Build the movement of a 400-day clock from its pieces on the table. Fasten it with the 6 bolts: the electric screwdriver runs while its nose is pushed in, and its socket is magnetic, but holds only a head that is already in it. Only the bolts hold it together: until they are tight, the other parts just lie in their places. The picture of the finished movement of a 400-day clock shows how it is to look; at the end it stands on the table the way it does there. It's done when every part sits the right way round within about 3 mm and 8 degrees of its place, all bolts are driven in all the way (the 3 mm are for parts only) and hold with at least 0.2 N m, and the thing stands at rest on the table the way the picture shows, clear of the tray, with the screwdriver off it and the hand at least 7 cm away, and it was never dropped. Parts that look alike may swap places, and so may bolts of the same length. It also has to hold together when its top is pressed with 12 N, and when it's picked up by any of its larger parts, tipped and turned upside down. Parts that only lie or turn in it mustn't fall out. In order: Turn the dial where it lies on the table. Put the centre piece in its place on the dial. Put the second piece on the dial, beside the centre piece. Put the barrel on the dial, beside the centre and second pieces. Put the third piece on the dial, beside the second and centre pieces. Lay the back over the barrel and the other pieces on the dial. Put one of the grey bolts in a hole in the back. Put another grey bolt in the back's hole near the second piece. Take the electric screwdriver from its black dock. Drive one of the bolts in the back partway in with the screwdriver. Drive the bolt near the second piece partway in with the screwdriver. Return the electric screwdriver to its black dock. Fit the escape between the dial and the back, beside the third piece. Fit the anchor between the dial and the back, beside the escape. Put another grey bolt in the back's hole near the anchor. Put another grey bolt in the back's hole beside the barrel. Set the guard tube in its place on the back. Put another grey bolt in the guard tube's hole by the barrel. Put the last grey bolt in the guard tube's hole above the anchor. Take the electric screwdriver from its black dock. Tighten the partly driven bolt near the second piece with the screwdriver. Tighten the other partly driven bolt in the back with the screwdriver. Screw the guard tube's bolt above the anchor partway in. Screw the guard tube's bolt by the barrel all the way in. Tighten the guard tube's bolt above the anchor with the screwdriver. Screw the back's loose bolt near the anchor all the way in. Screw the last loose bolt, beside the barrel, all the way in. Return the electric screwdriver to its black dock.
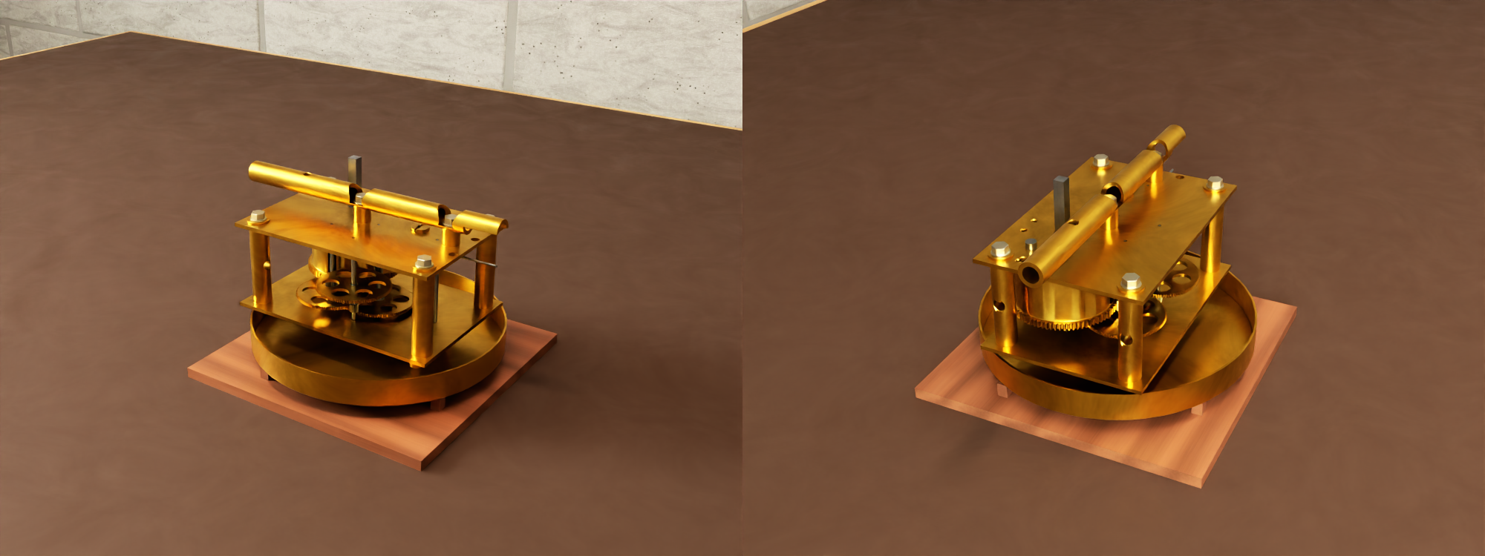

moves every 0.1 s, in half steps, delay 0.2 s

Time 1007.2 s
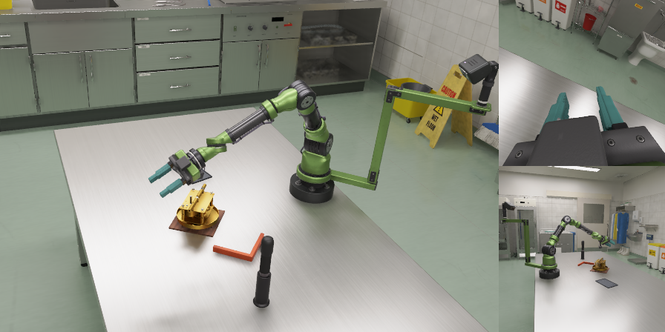C529 R444712582424545453435454561048e551652640

R577488438513504476500
R582494441511502475500
R585496444511500475500
R589496445510496473500
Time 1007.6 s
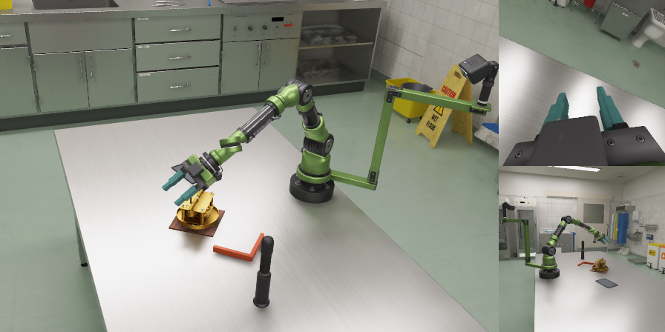C529 R458708567429560464433457560048e549651643

R592496448510494473500
R592498454509492475500
R592496456509492475500
R589494462509490475500
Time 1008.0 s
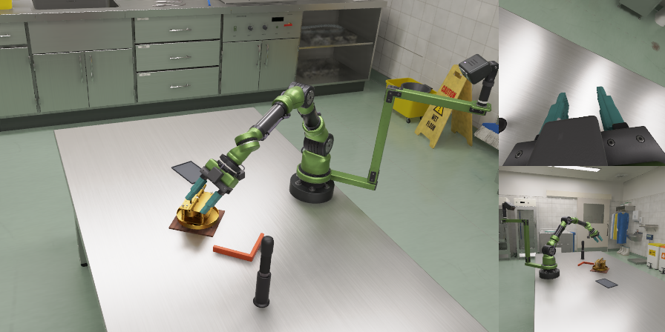C529 R477707555443575468424466556048e550653640

R591496463509488475500
R591494463509488475500
R595492462507486473500
R595490462507486473500
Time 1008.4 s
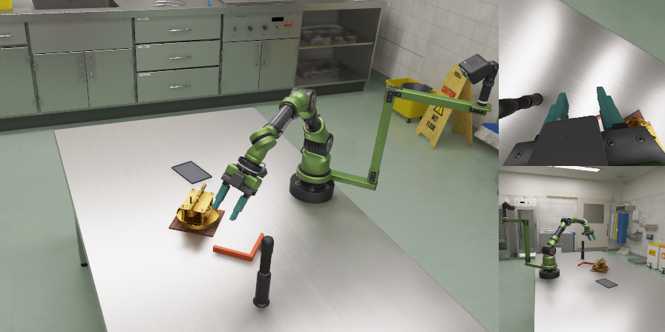C529 R497706547461587469415478548048e552656635

R592492459507486476500
R584500459507486479500
R565510463504488482500
R534522475
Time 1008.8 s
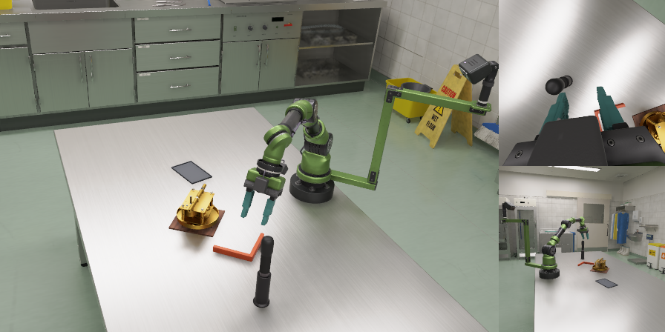C529 R518704538481594472408493538048e554662627

R509528486500498497500
R499520493
hold
hold
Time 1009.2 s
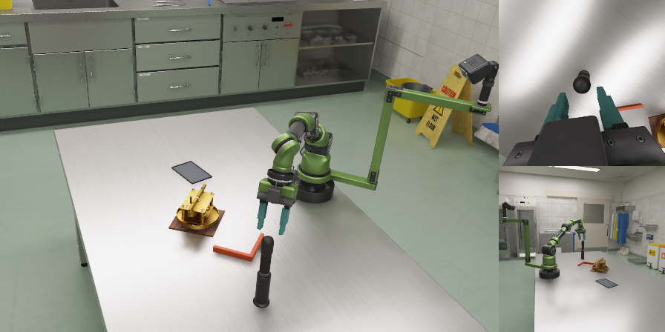C529 R527708532491596473405500532048e555669621

hold
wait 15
R500504500
R497514497
R497522494
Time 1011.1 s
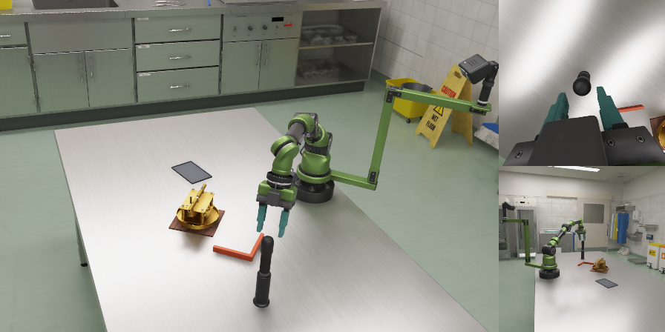C529 R527709532491596473405500532048e554669621

R499530493
R497534492
R497538489
R499538490
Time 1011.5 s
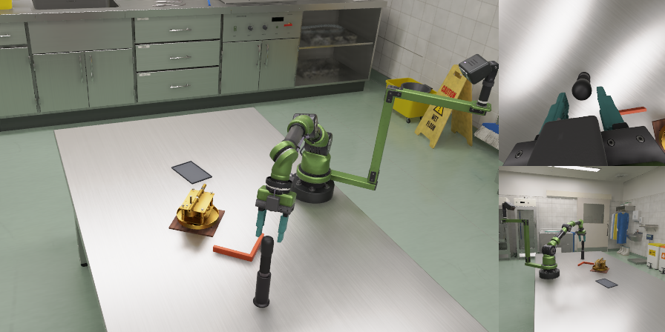C529 R526713531491596473405500532048e554670621

R500532492
R497524494
R497518494
R496514496
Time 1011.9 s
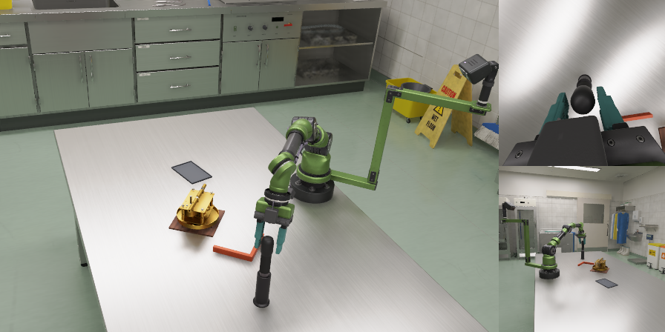C529 R526721529491596473405500532048e553672619

hold
hold
hold
hold
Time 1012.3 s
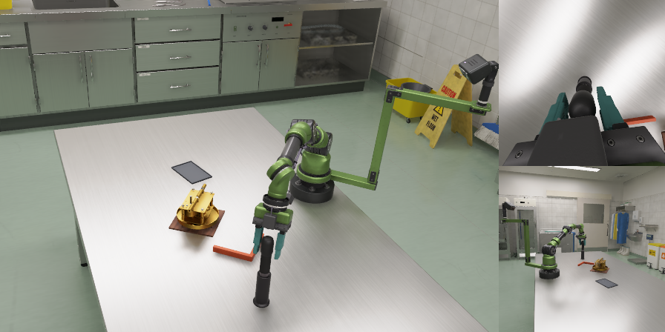C529 R525724528491596473405500532048e553674618

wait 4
R500500500501500499460
R500500500501500499460
R500500500500500500460
hold
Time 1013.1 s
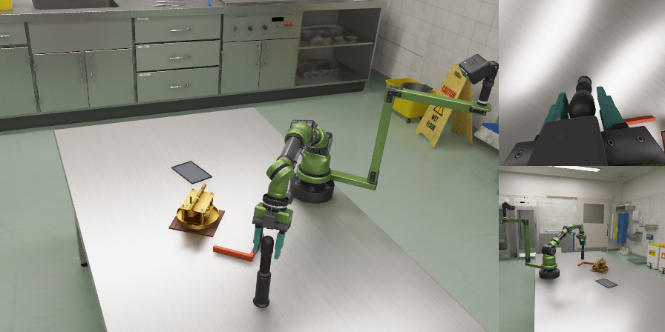C529 R525724528491596473405500532048e553674618

hold
R500500500500500500462
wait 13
R500496500
R500486500
R501472501
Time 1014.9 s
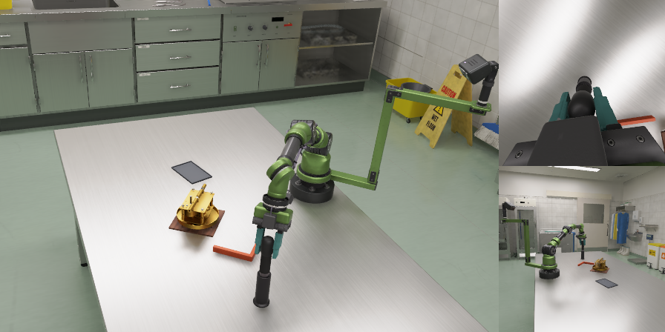C529 R525724528491596473405500532038e553674618

R501458501
R501452501497500500500
R503454503496500501500
R501456504494500503500
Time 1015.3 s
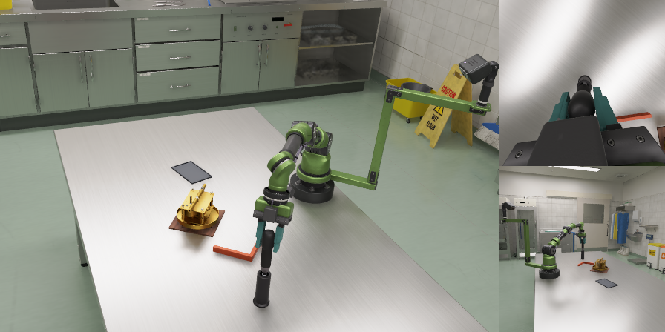C529 R526718528491596473405500532038e553675618

R501456507
R501456507496500501500
R504454507494500503500
R504454507494500503500
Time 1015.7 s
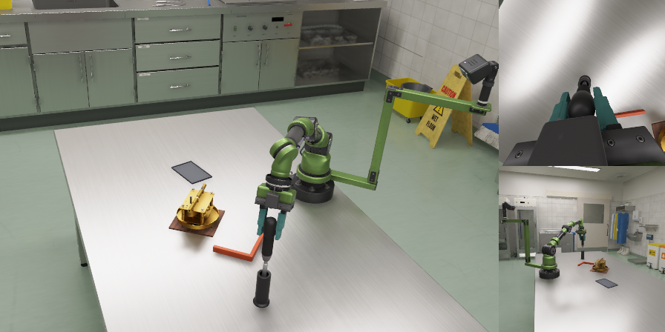C529 R526708530490595470405500532038e554672619

R504456507496500501500
R504458507496500501500
R504462507494500500500
R503470506496500501500
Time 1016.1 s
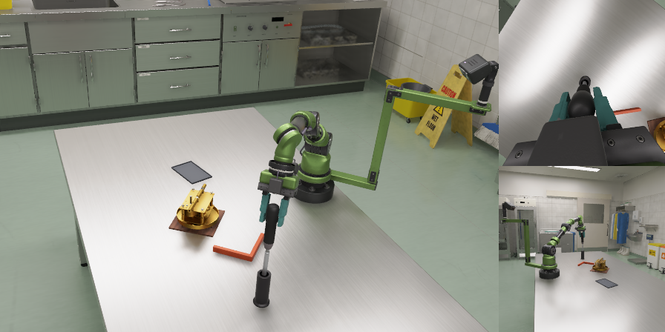C529 R527699531488593466405500532038e555668621

R501484504
hold
R500498500
hold
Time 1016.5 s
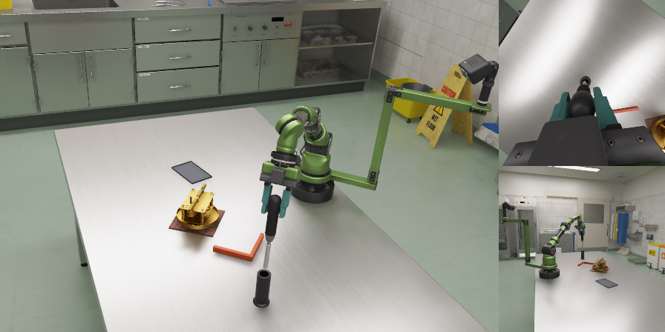C529 R527694532488593464405500532038e556665623

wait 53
R497498503
R487500513500496500500
R476500527503490500500
R462496544507482501500
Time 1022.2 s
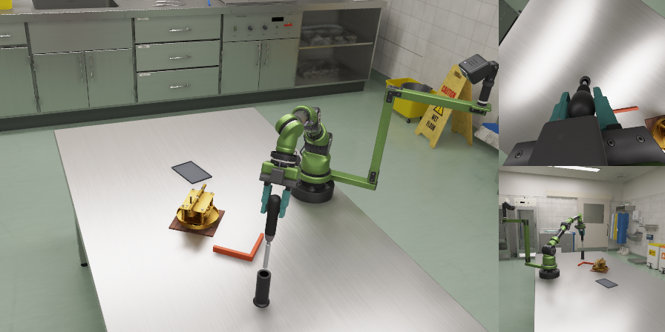C529 R527694533488593464405500532038e556665623

R449492556508476503500
R442494563508472503500
R442498566508470500500
R440498573508470500500
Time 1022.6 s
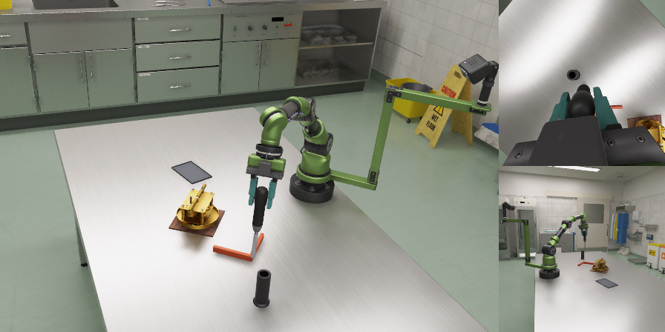C529 R517694543492594467402497517038e552661630

R439498578507470501500
R442496578507470501500
R445498578506468500500
R447496578504468499500
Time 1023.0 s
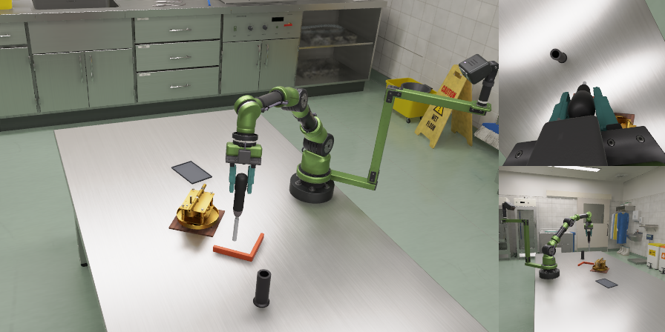C529 R504694559498596472400496494038e545656639

R450494578504470499500
R455496582504468499500e473496541
R457500582501468499500
R459498580501468499500
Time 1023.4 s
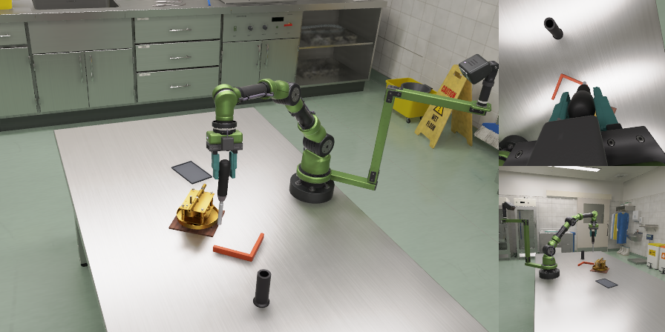C529 R493693576505597475404498471038e540655647

R462494580501466496500
R460494582500466497500
R463500579497470497500
R470514566499476499500
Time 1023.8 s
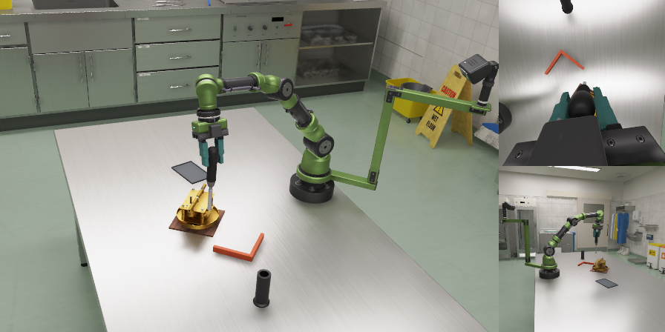C529 R484692594513597478415500448038e534654655

R480528548500482497500
R491532525500490497500
R497528508500496500500
R499514501
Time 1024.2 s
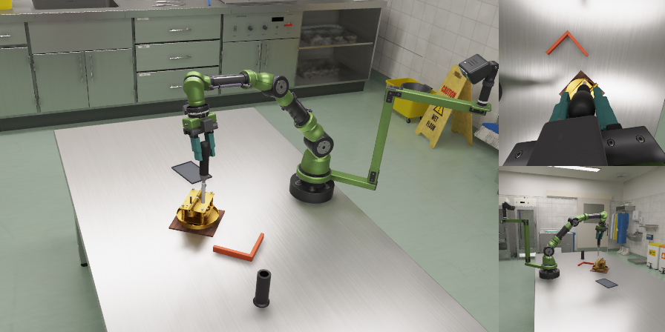C529 R478697607519596480424501435038e531654661

hold
hold
hold
hold
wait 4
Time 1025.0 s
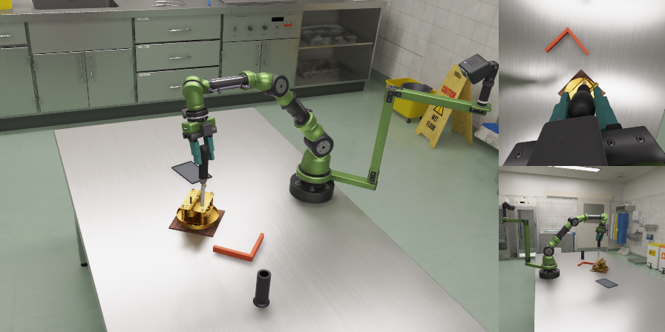C529 R478699607519596480425501434038e531654662

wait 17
R500500500
R500504500
R499508501
R500508503
R500506503499500499500
R500502500
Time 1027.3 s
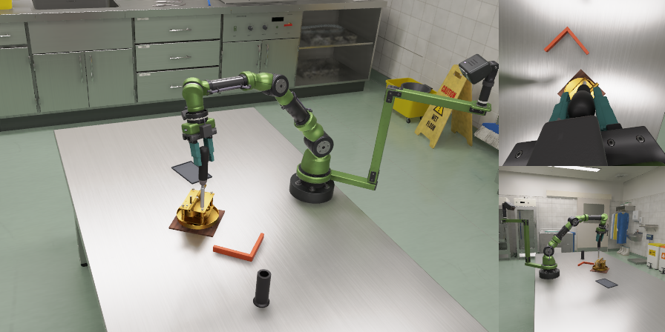C529 R478701607519596480425501434038e531654663

hold
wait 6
R500500500
R500504500
R500506500
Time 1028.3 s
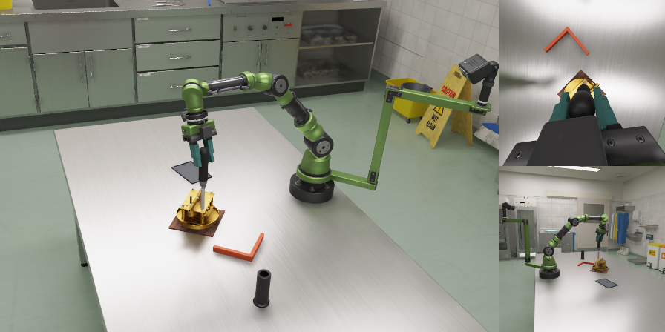C529 R478702607519596479425501434038e530654663

R499504501
R500504500
R500504500
R501502499
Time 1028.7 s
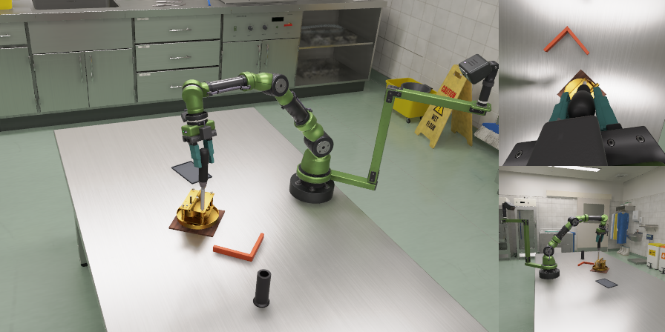C529 R478703607519596480425501434038e530654663

R501504501
hold
R500506500
R500508500
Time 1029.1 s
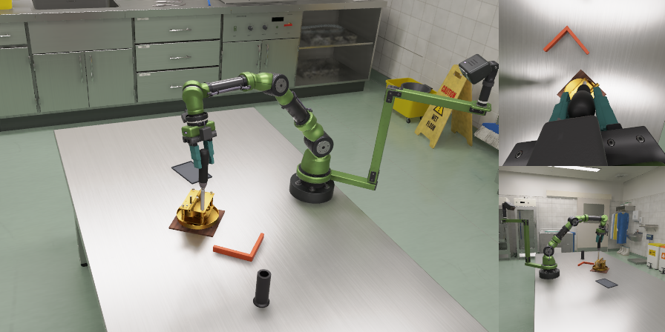C529 R478703607519596480425501434038e531654663

R500508500
hold
hold
R500508500
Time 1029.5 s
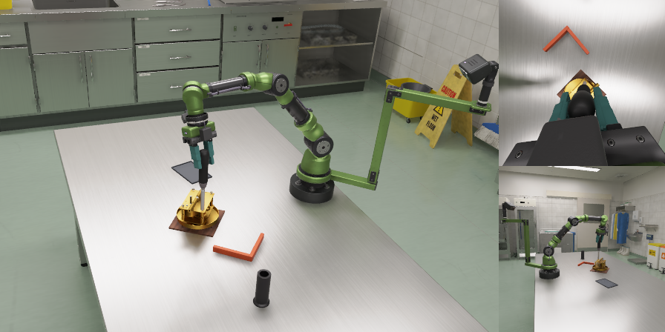C529 R478703607519596479425501434038e531654663

R500510500
R500510500
R497510500
hold
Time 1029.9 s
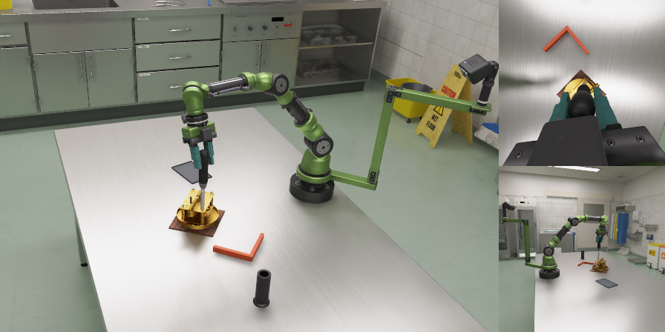C529 R478704607519596479425501434038e531654664

R500510500
hold
hold
hold
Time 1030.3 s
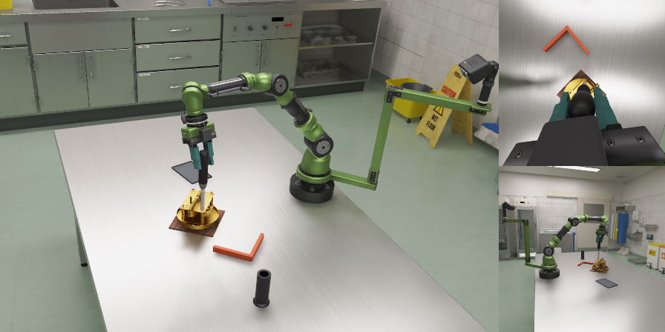C529 R478704607519596479425501434038e531654663

hold
hold
hold
hold
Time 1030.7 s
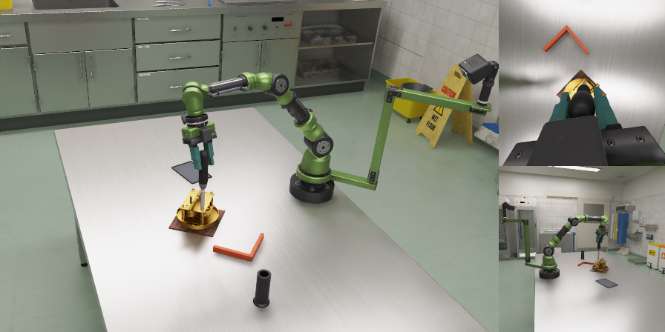C529 R478704607519596479425501434038e531654664

hold
hold
hold
hold
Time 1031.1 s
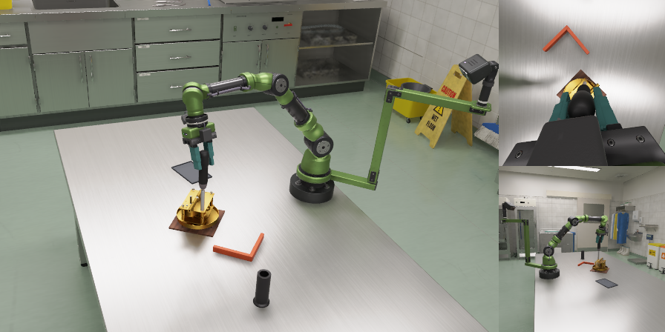C529 R478704607519596479425501434038e531654664

hold
hold
hold
hold
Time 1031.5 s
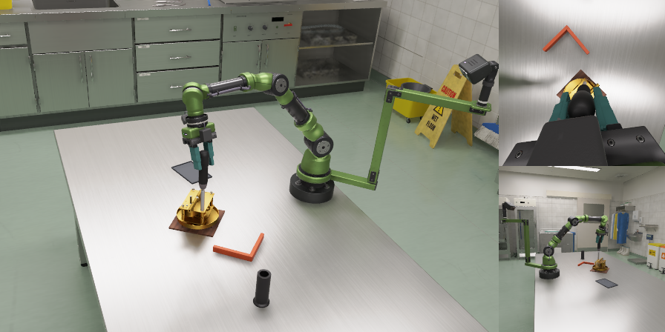C529 R478704607519596479425501434038e531654664

hold
hold
hold
hold
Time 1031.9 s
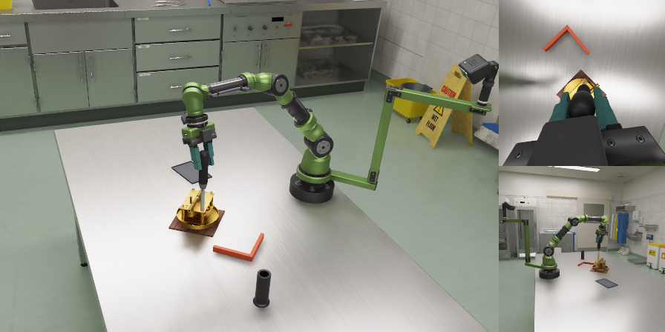C529 R478704607519596480425501434038e531654663

hold
hold
hold
R499500501
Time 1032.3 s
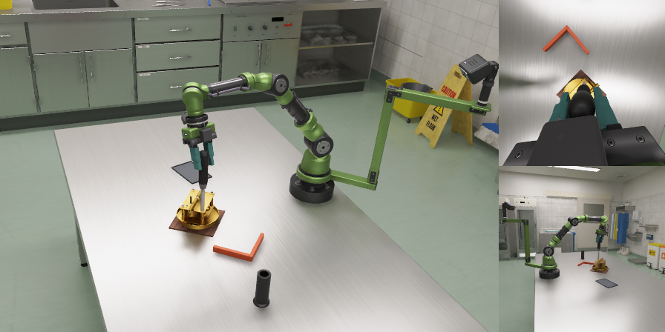C529 R478704607519596479425501434038e531654664

R499490501
R499478501
R499464504
R493462516
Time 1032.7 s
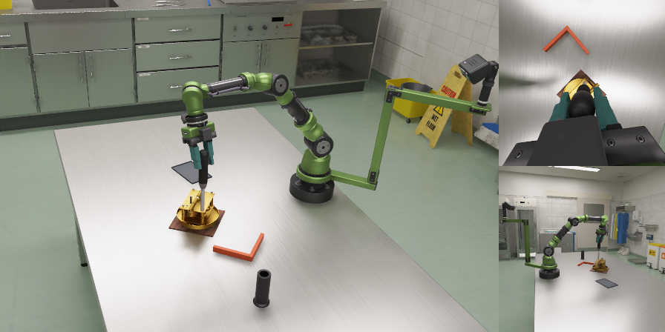C529 R478704607519596479425501434038e530654663

R489468528
R484480544
R483492557
R481498561e507492516
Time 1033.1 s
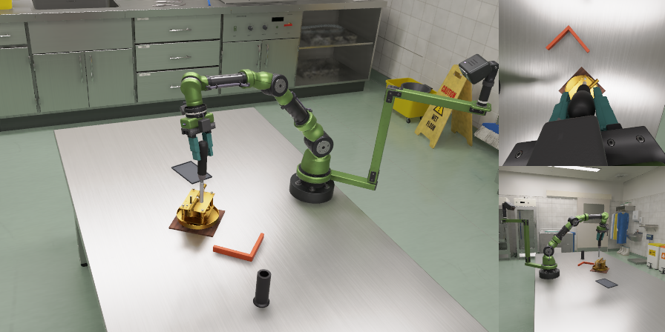C529 R476697611519596479425501434038e530654664

R480498559
R481496558e506494509
R483498559
R484500555e503498508
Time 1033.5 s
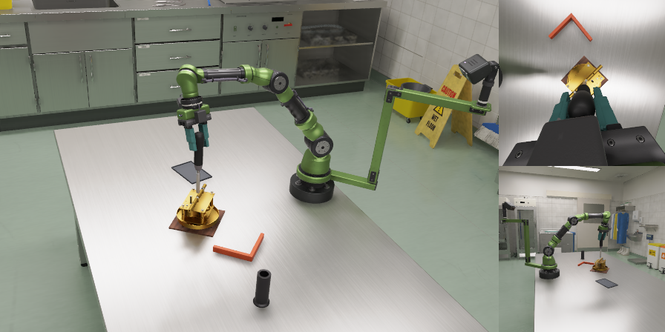C529 R472696623519596479425501434038e531653668

R483506551
R490516530e501498499
R496526513
R499518501
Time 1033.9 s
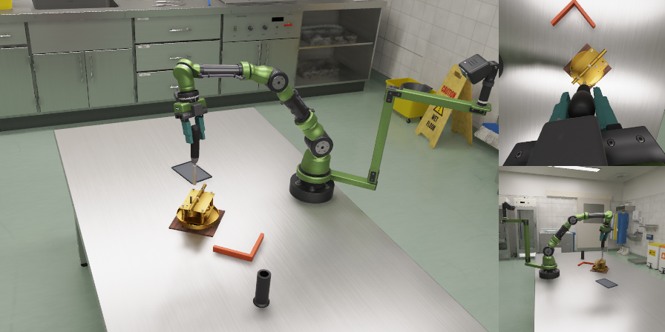C529 R469696635519596479425501434038e531652670

hold
R500498500
hold
hold
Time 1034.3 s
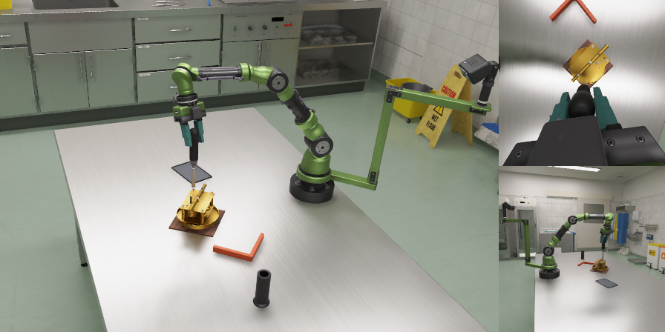C529 R468700637519596479425501434038e531652669

hold
hold
hold
hold
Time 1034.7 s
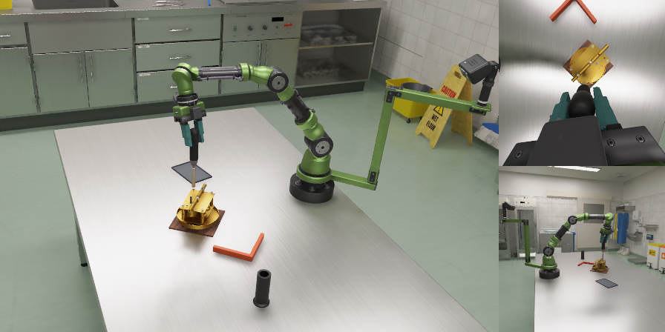C529 R468700637519596479425501434038e532652669

hold
hold
hold
hold
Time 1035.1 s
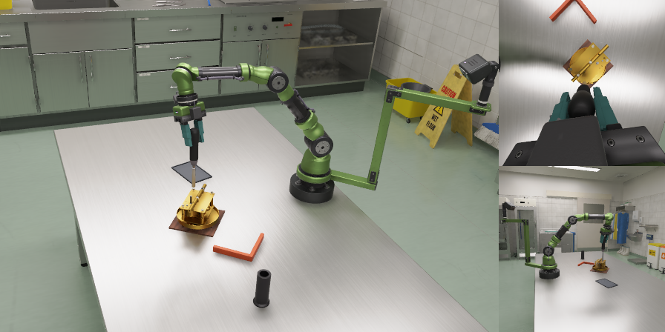C529 R468700637519596479425501434038e532652669

hold
hold
hold
hold
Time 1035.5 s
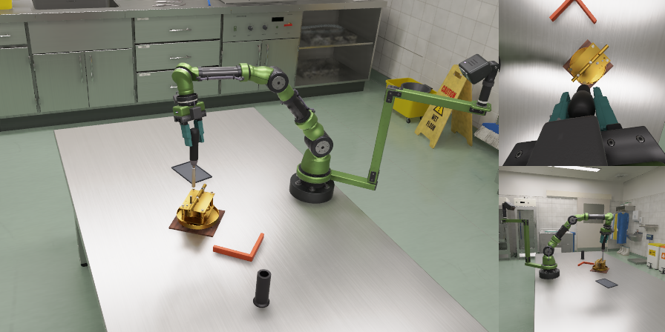C529 R468700637519596479425501434038e532652669

hold
hold
hold
hold
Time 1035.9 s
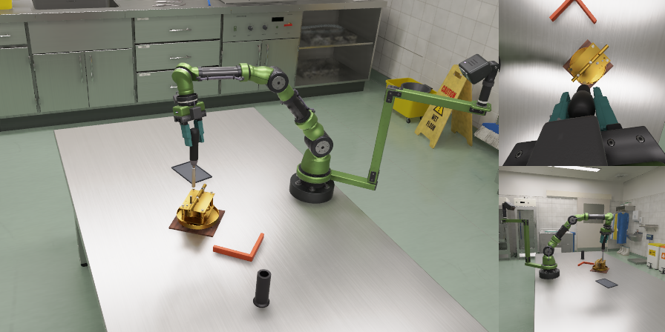C529 R468700637519596479425501434038e532652669

hold
hold
hold
hold
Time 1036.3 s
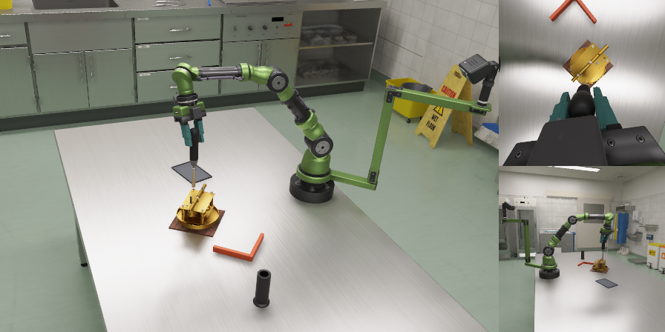C529 R468700637519596479425501434038e532652669

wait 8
R500500500
R501504499
R503506500
R501506501
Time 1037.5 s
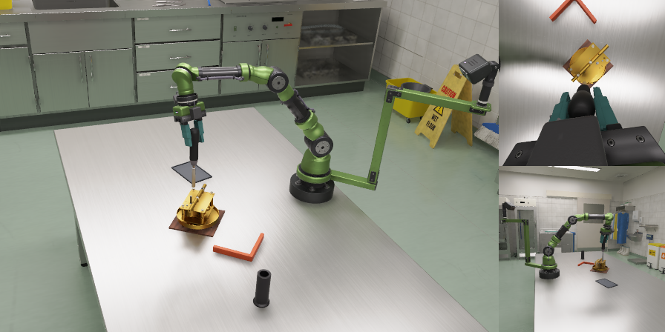C529 R468700637519596479425501434038e532652669

R497504503
R499502501
hold
hold
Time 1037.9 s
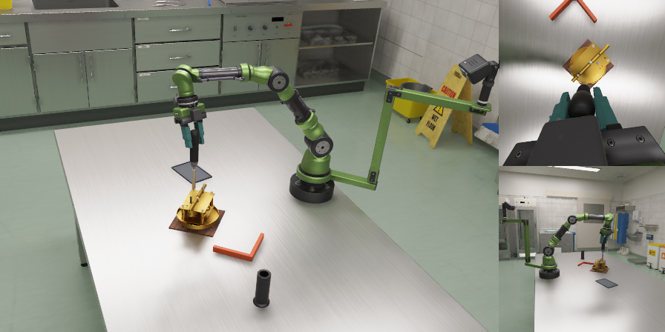C529 R468702637519596480425501434038e532652669

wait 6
R499498501
hold
hold
hold
hold
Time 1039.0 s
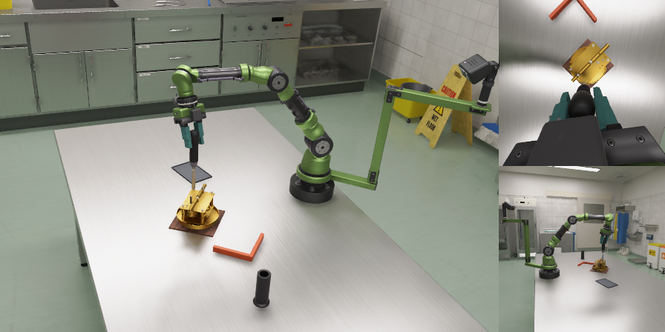C529 R468702637519596479425501434038e532652669

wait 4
R500502500
R500504500
R500506500
hold
R500508500
